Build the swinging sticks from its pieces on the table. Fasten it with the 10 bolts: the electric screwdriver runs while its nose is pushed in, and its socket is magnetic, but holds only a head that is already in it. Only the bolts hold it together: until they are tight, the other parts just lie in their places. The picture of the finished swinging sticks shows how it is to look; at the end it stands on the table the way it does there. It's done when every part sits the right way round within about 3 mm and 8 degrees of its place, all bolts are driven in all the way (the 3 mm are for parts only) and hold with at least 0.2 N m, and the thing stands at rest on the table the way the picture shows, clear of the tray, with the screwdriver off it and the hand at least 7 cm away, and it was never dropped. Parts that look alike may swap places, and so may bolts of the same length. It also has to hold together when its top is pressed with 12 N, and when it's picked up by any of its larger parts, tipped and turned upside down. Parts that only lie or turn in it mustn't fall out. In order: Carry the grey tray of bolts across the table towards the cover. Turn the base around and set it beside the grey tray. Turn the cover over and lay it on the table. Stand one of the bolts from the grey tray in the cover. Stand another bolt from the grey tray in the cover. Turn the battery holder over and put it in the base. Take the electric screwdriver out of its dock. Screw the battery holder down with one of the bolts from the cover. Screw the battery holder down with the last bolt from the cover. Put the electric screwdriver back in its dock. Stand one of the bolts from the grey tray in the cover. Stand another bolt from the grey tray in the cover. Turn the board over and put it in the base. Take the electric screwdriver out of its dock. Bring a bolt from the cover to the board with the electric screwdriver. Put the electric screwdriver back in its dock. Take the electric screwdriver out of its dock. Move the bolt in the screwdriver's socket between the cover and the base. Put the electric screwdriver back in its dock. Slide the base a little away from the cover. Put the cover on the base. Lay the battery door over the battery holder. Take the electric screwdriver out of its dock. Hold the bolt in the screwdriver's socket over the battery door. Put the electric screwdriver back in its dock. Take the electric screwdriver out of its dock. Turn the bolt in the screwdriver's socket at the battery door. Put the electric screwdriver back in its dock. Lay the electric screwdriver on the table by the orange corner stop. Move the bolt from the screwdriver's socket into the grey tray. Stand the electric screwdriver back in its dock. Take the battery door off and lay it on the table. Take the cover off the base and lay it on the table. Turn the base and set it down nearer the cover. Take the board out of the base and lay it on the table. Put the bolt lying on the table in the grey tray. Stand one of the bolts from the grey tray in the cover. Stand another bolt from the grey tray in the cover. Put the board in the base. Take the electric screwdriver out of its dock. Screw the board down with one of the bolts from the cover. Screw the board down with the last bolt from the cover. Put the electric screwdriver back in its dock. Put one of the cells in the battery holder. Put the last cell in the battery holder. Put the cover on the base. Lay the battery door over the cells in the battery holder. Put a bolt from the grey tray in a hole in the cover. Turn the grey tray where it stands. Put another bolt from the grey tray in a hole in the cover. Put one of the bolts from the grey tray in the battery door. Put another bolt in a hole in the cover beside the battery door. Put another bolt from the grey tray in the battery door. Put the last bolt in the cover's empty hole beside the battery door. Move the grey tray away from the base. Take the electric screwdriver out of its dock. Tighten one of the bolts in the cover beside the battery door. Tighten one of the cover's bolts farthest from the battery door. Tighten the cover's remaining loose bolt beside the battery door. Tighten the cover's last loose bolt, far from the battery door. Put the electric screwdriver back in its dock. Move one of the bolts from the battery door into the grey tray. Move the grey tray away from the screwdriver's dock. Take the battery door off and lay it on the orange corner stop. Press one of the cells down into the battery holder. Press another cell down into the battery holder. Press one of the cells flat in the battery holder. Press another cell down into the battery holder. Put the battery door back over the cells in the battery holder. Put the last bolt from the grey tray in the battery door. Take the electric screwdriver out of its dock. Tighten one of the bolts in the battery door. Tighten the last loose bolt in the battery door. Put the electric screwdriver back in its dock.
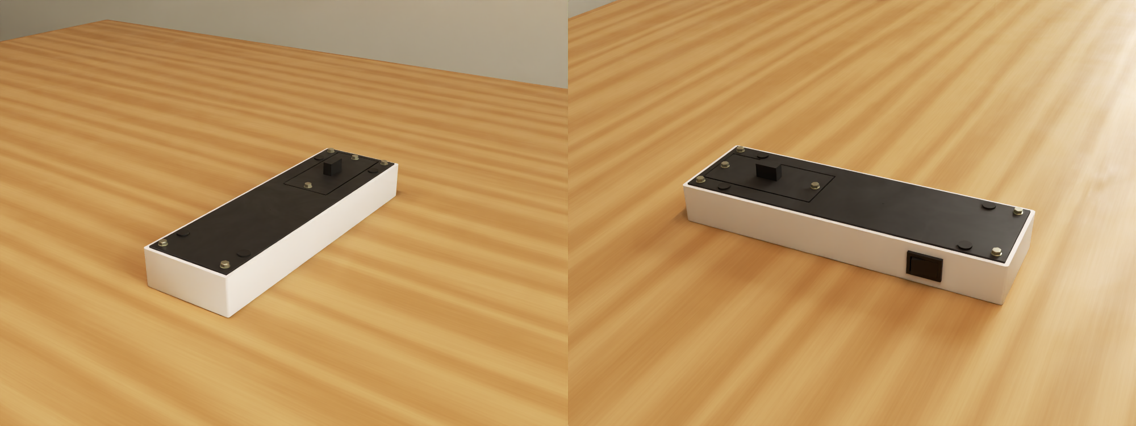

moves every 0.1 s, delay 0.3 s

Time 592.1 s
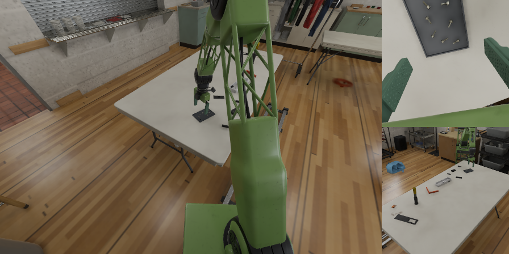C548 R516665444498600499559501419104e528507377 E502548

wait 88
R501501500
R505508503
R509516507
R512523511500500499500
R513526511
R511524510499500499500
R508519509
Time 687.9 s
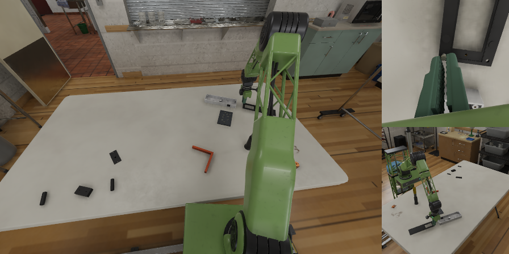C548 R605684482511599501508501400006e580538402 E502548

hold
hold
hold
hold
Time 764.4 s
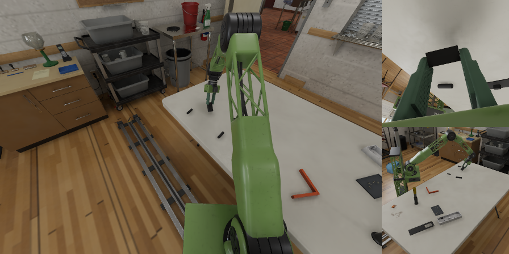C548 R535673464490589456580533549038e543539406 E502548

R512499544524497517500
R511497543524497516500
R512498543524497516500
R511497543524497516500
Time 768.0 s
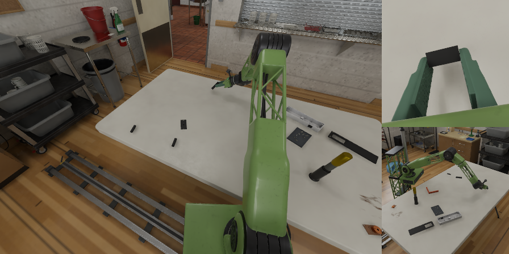C548 R552668525429554545553499585038e580556412 E502548

B498494425
B499494428
B500495433
B500495438
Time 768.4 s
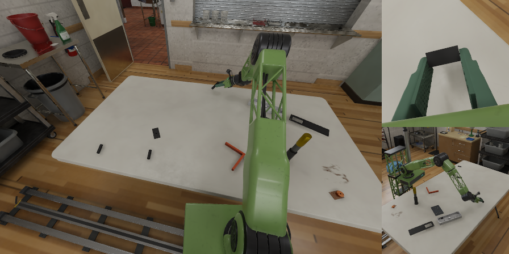C548 R552667525429554545553499585038e580556413 E502548

B500496444
B500496450
B500497457
B500498465
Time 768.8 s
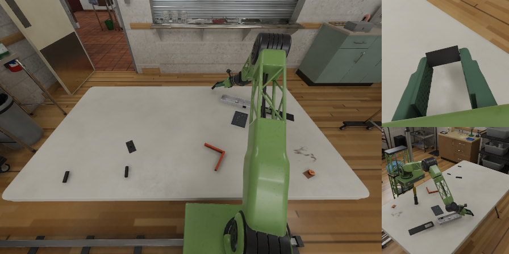C548 R552667525429554545553499585038e580556413 E502548

B501498473
B501499482
B500499491
hold
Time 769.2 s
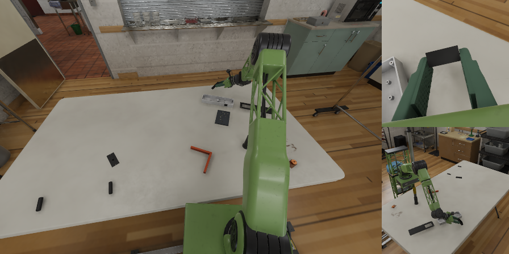C548 R552667525429554545553499585038e580556413 E502548

hold
hold
hold
hold
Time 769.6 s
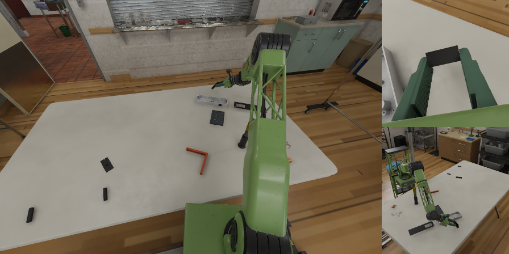C548 R552667525429554545554499584038e580556413 E502548

hold
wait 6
R494501500500499500500
R482502501500498500500
R477506501500498500500
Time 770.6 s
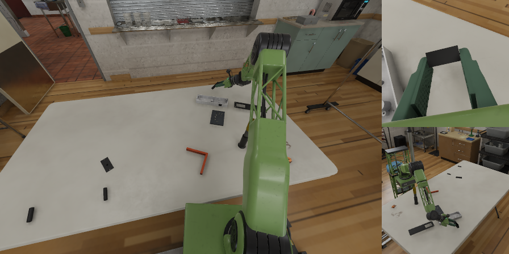C548 R552667525429554545554499584038e580556413 E502548

R481513501500498500500
R491517500499499498500
R498517498498500495500
R503512496496500492500
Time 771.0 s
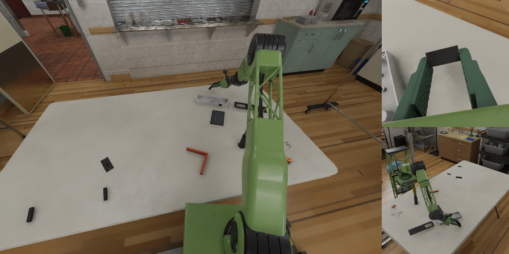C548 R544669526428554544551499586038e577557414 E502548

R506509495493500489500
R507507495492500487500
R507508495492500487500
R508508495492500487500
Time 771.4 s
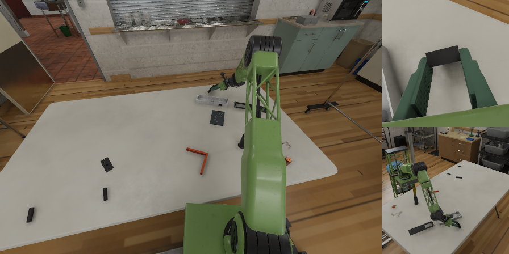C548 R544676525433562540551499586038e574559415 E502548

R508508495492500486500
R507507495492500486500
R507508495492500486500
R506508496492500487500
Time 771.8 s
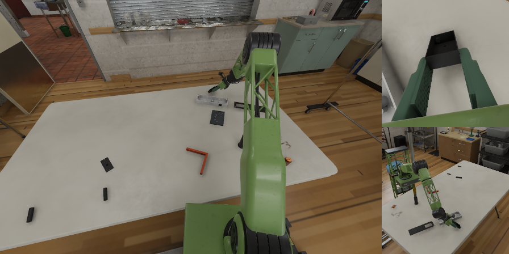C548 R547679522446578532551499586038e571556414 E502548

R506509496492499486500
R506510496492500486500
R505509497492500487500
R505508497492500487500
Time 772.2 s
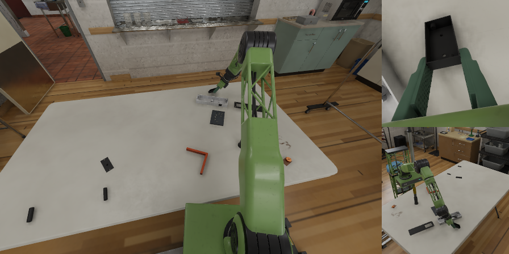C548 R551682520463590523550499586038e566555414 E502548

R505509497493500486500
R504508497493500487500
R504508498493500488500
R504507498495500491500
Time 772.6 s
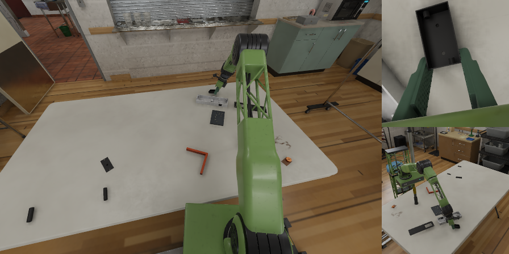C548 R553685519481598512550499587038e560558416 E502548

R502504499497500494500
R500502499498500497500
hold
R500501499500500499507
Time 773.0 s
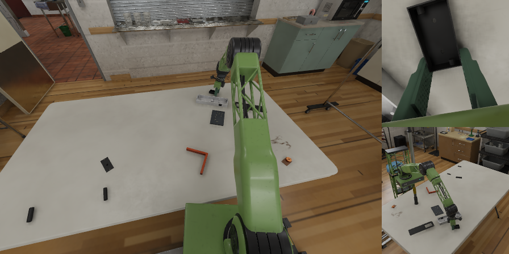C548 R555688518496600504550499587038e555562418 E502548

R500500500500500500506
R500500500
hold
hold
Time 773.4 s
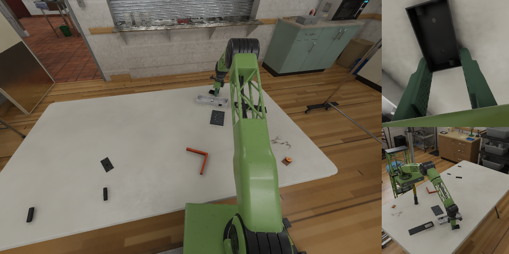C548 R555689517498600502550499587038e554563419 E502548

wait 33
R500500500500500500515
R500500500500500500506
hold
hold
R500499500
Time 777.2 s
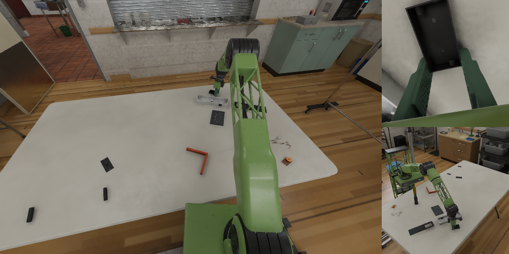C548 R555689517498600502550499587040e554563419 E502548

R500491500
R500479501
R498470501500503500500
R496467501499507500500
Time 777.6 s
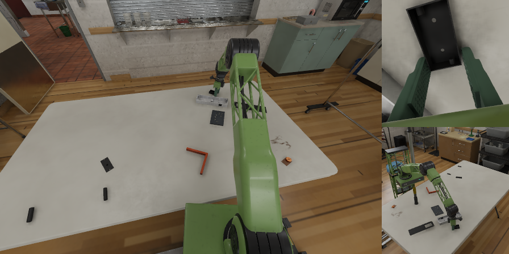C548 R555688517498600502550499587044e554563419 E502548

R495475500499514500500
R494486498499522500513
R494492497499526500500
R494494497499527499516
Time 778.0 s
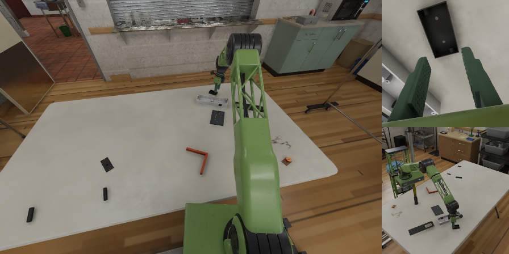C548 R554677518498600502554500584044e553557416 E502548

R494495498499527499500
R494496498499526500506
R494495498499526500500
R494495498499527500506
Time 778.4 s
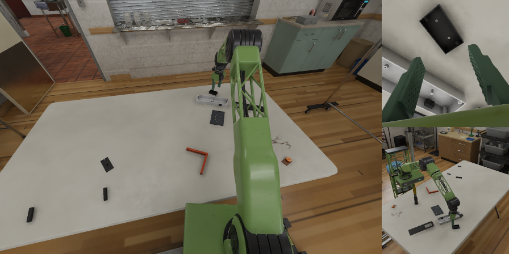C548 R551672517499600501581501558061e551553414 E502548

R493495498499527500500
R494494498500527500505
R494494498500527499500
R494494497499527499507
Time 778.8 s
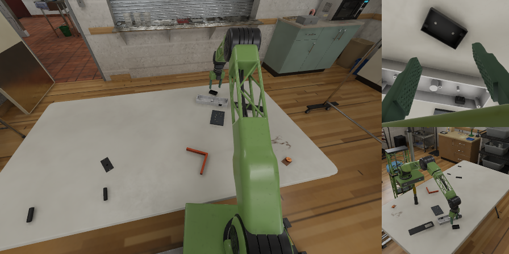C548 R548670516498600500598502520073e550552413 E502548

R494496497499525500500
R495496497500522500500
R496497498500517500500
R496498499500512500500
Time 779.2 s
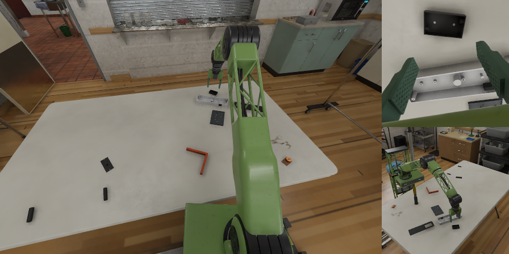C548 R545667515499600499598501478084e547550412 E502548

R498499500500507500500
R499499500500503500500
hold
hold
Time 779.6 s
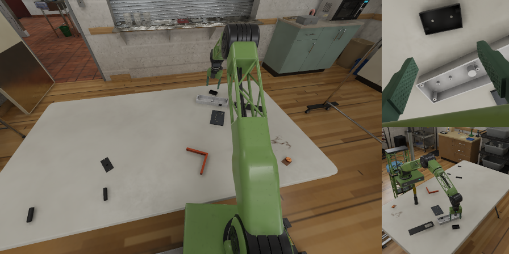C548 R544666514498600499588501453084e546548411 E502548

hold
hold
hold
hold
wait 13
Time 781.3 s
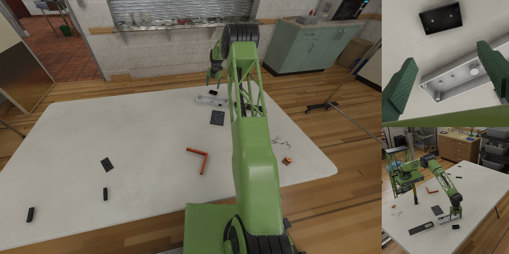C548 R543666514498600499587501450084e546548411 E502548

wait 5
R501502501
R503510505
R505519510499500499500
R508526513
R509526514
R507522511
R504518507
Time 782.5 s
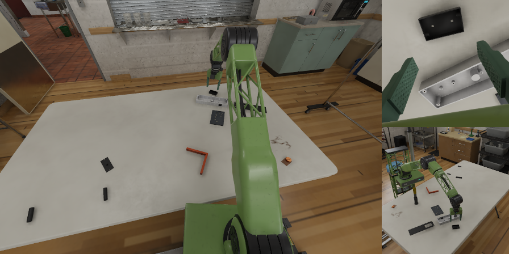C548 R545670517499600498587500450084e546553414 E502548

R503513504
R503512501
R501510500
R501507499
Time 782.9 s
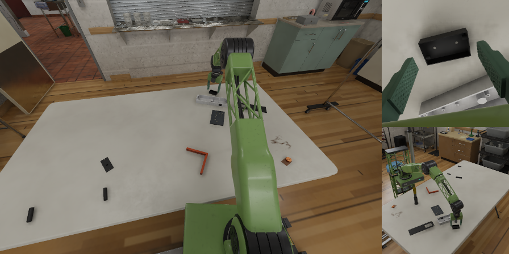C548 R547680521499600498587500450084e548563419 E502548

R500505499
R500504500
hold
hold
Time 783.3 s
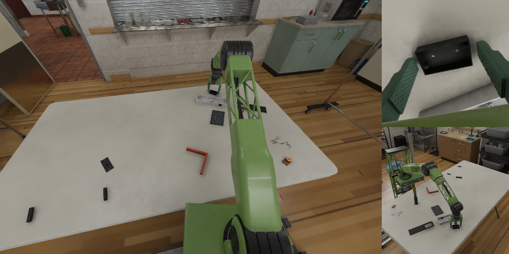C548 R548685522499600498587500450084e549565420 E502548

R500499500500500500480
hold
hold
hold
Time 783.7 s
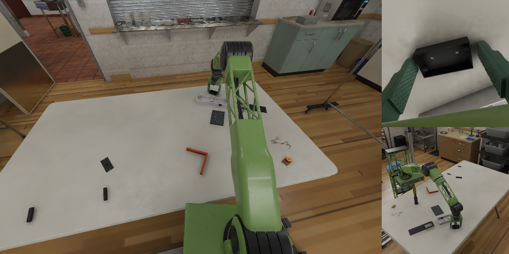C548 R548686522499600498587500450084e549566420 E502548

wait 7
R500499500
R500490500
R500480500
R495474495500498500500
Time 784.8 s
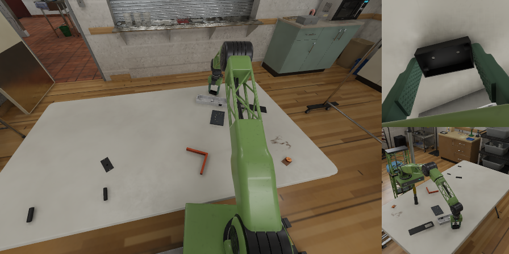C548 R548685522499600498587500450068e549566420 E502548

R489477489499496500500
R479486477500493500500
R471495468500490500500
R467498464500489500500
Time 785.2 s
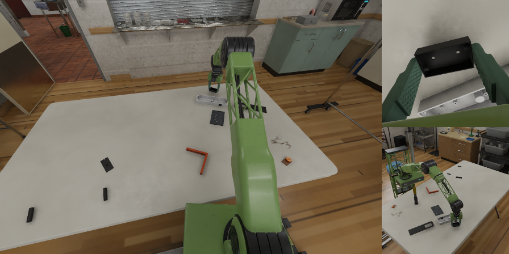C548 R547677520499600498588500452068e548561418 E502548

R468500464499489500500
R472500467499490501500
R476500472499492501500
R483501479499494500500
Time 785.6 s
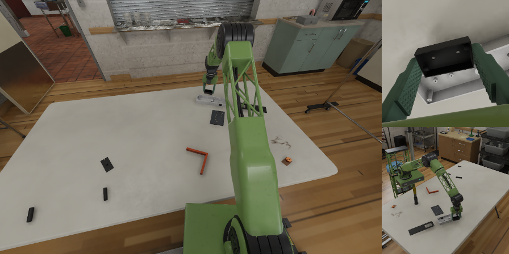C548 R534675506500600499594500466068e541548411 E502548

R489501487500496500500
R495502493
R498501497500499501500
hold
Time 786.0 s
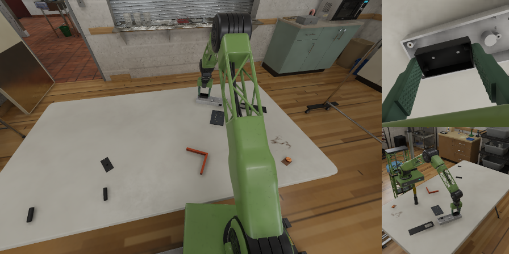C548 R525675495500600498597500477068e535539405 E502548

hold
hold
hold
hold
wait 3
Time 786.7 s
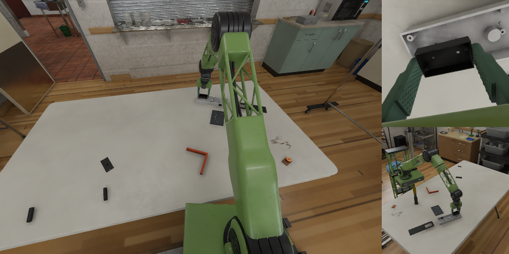C548 R524675494499600498598501478068e534538405 E502548

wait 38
R501505501
R502512502500500499500
R502515502
R501513500
R501508500
R500504500
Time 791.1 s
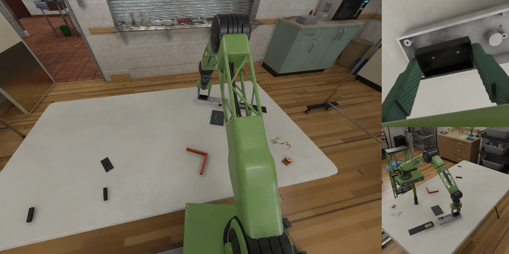C548 R524679494500600498598500478068e534540406 E502548

hold
hold
hold
hold
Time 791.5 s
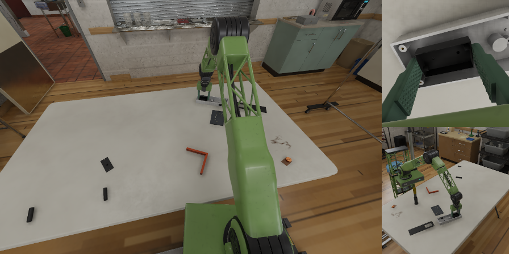C548 R525682494500600498598500478068e534542407 E502548

hold
hold
hold
R500501500
R499502500
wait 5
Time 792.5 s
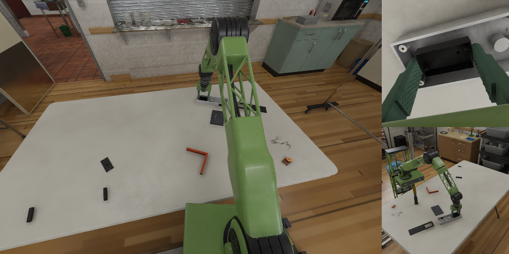C548 R524682494500600498598500478068e534543407 E502548

hold
hold
R500501501
R501502501
R501502500
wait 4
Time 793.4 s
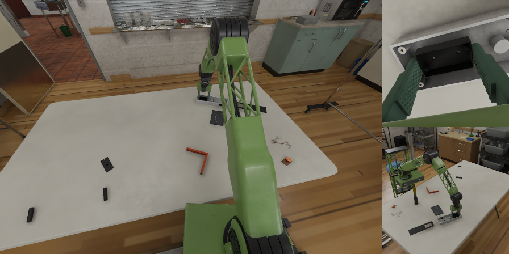C548 R524683494500600498598500478068e534543408 E502548

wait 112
R500499500
R499499501
R499499501
hold
hold
hold
hold
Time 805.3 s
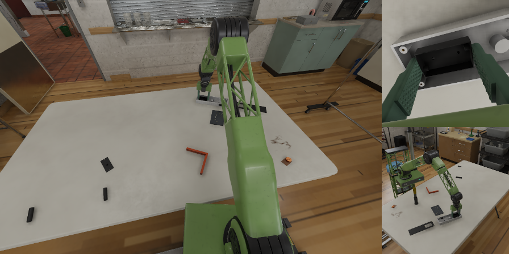C548 R524682495500600498598500478068e533543408 E502548

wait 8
R500500499
hold
R500499499
hold
hold
hold
hold
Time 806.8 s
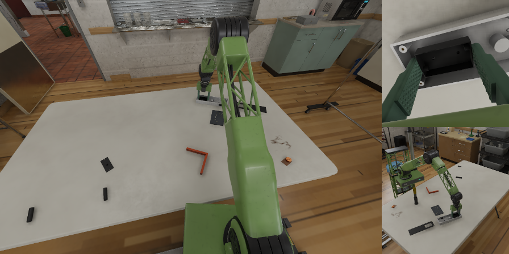C548 R524682494500600498598500478068e534543407 E502548

hold
hold
hold
hold
R500500501
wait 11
R500501501
R500502501
hold
hold
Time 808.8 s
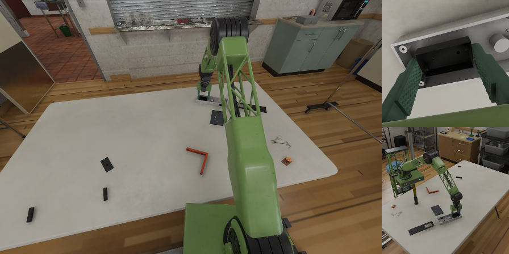C548 R524682494500600498598500478068e534543407 E502548

hold
hold
hold
hold
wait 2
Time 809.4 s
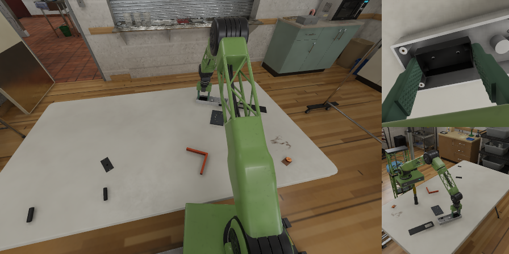C548 R524683495500600498598500478068e534543408 E502548

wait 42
R500499499
hold
hold
R500500499
R500500499
hold
R500501500
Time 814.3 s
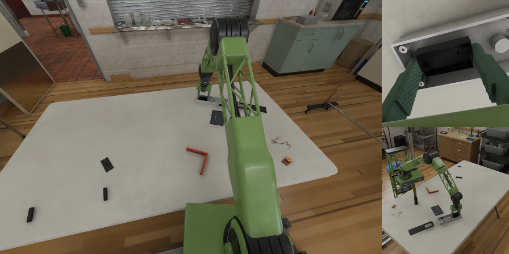C548 R524683494500600498598500478068e534543407 E502548

R500501500
hold
hold
hold
hold
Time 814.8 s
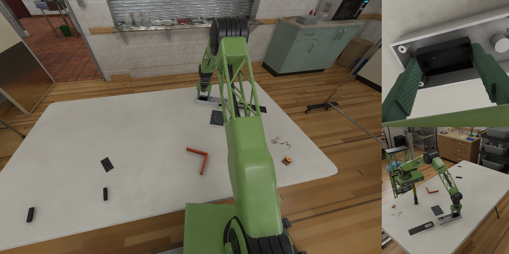C548 R524683494500600498598500478068e533543407 E502548

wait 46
R500500500500500500514
R500500500500500500508
hold
hold
R500496500
R501484500
R503473496
